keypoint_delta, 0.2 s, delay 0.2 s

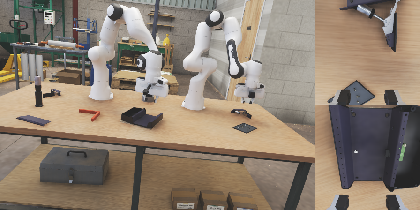R -1 389 1344, 0 100 1, -94 0 35, 48. L 670 396 1552, 0 100 1, 100 0 5, 44. Camera 527, 3 30 95, 99 -10 0

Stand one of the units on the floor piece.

L540508565495500508505501497
